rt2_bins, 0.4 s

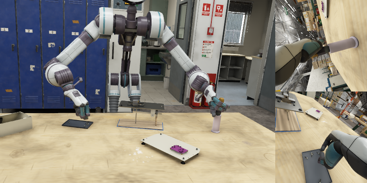R 669 -336 46, -6 11 -99, 85 52 0, 0, tips 24 46 133, 27 71 135, 9 55 93. L 787 458 149, 58 74 -35, -80 60 -7, 0, tips 83 -117 98, 33 -100 129, 7 -105 138. Base. Camera 1966 -312 532, -95 20 -24, 19 98 6

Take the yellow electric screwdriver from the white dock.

0 128 128 128 128 128 128 255 128 128 128 128 128 128 128 128 128 129 134 127 128 128 128 255 128 128 128 128 128 128 128 128 128 128 128 128
